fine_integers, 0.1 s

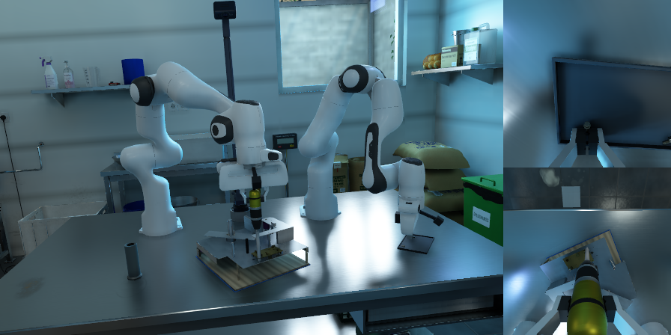R 585 14 263, 4 1 -100, 0 -100 -1, 35. L 398 601 15, 0 0 -100, 81 -58 0, 3. Camera 1630 -83 572, -98 9 -20, 10 99 -6
58464,1378,26343,-31305,46,-695,3456,39826,60092,1513,27932,14373,-30,251

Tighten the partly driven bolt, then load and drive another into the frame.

58415,1367,25799,-31283,43,-724,2445,39834,60090,1503,27932,14370,-31,532
